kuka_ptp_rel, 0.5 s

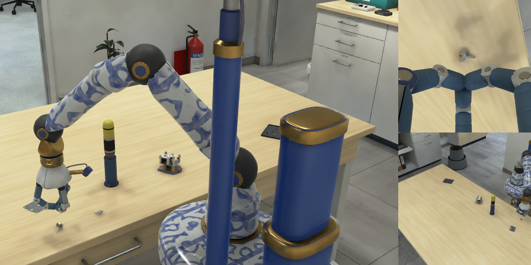R joints -44 35 -1 98 1 47 -83, 417 330 66, 0 0 -100, -57 82 0, 0, tips 0 -8 130, 7 3 129, -7 2 129. Torso joints 456. Base. Camera -746 758 884, 71 -56 -43, -61 -79 3

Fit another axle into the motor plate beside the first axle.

PTP_REL {A1 1.11, A2 3.40, A3 1.39, A4 0.47, A5 -1.20, A6 -3.84, A7 -9.17}
GRIP(5.1)
SET_thumb({thumb_x 0.0, thumb_y -9.8, thumb_z 7.7})
SET_index({index_x 12.9, index_y 7.3, index_z 11.8})
SET_middle({middle_x -13.1, middle_y 7.8, middle_z 11.6})
